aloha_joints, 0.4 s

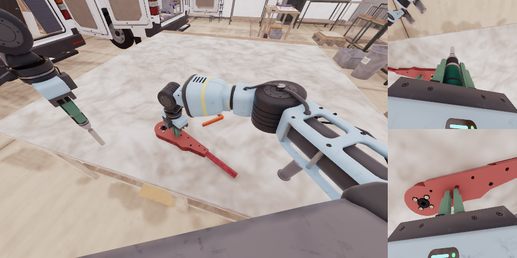R joints 116 3 -102 61 92 -78 -69, 589 -1 46, 1 1 -100, -80 -60 -1, 8. L joints 136 47 -96 93 102 -96 -2, 541 279 248, 0 0 -100, 74 68 0, 30. Torso joints 374. Base. Head -10 49. Camera 202 -13 513, 64 -11 -76, -17 -98 0
[2.382, 0.825, -1.668, 1.621, 1.778, -1.682, -0.029, 0.27, 2.020, 0.059, -1.774, 1.072, 1.609, -1.353, -1.198, 0.07, 0.374, 0.000, 0.000, 0.000, -0.176, 0.857]

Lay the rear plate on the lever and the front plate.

[2.384, 0.825, -1.667, 1.623, 1.779, -1.684, -0.027, 0.00, 2.024, 0.067, -1.772, 1.088, 1.604, -1.355, -1.187, 0.00, 0.374, 0.000, 0.000, 0.000, -0.175, 0.857]
